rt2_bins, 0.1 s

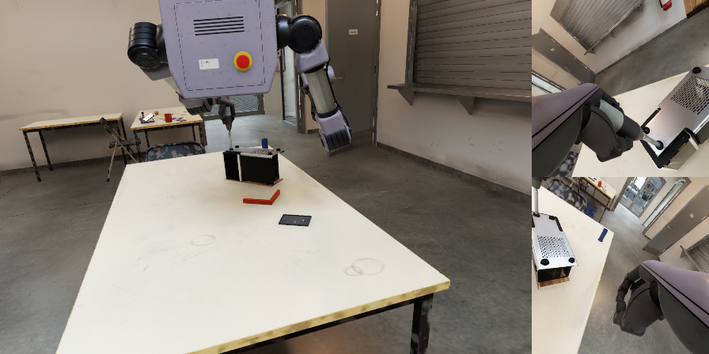R 480 -331 315, 0 0 -100, 100 0 0, 0, tips 16 41 108, 21 51 109, 5 44 69, -12 41 61, -27 39 55. L 710 81 310, 9 2 -100, -70 72 -5, 21, tips 15 -22 123, 22 -62 125, 5 -53 124, -12 -43 55, -28 -40 50. Base. Camera -1011 -87 591, 94 0 -33, -3 -100 -7

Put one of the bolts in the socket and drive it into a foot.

0 128 128 128 128 128 128 255 128 128 128 128 128 128 128 128 128 128 128 128 128 128 128 128 128 128 128 128 128 239 128 128 128 128 128 128 128 128 128 128 128 128 128 128 128 128 128 128
